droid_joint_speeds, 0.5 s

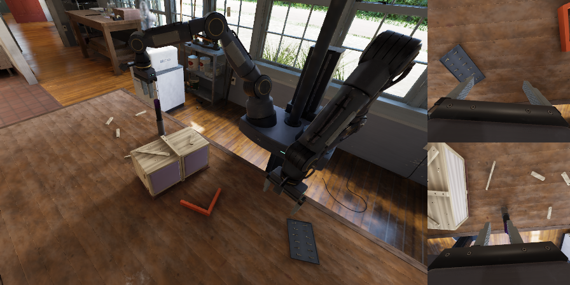R joints 23 30 -22 60 -4 79 -40, 452 -562 292, 0 0 -100, 0 -100 0, 36. L joints -23 39 -20 110 -12 36 8, 431 154 126, 0 -1 -100, -16 -99 1, 110. Torso joints 536. Base. Camera 900 206 725, -59 -47 -65, -65 76 5

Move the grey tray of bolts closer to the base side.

[0.00, 0.00, 0.00, 0.00, 0.00, 0.00, 0.00, 0.67, 0.38, 0.05, -0.24, -0.01, 0.27, -0.21, 0.32, 0.00, 0.000, 0.000, 0.000, 0.000]
